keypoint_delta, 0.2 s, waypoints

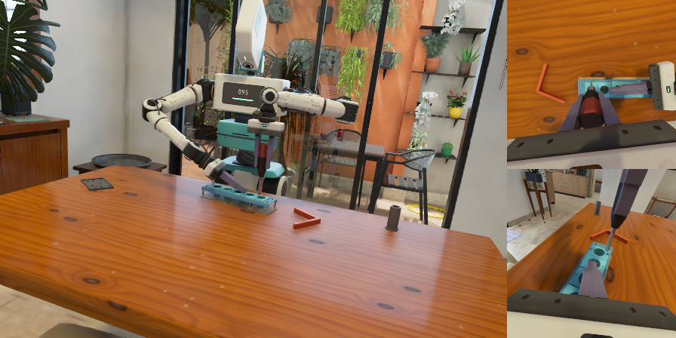R 1 435 1439, 85 49 -17, -19 -1 -98, 0. L 64 315 1386, 1 100 1, -94 0 33, 34. Base. Camera 500, 2 23 97, 100 -10 0

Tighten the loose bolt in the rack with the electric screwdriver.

R501503501500502504498502496 L498502497532500487468500510 B500500500
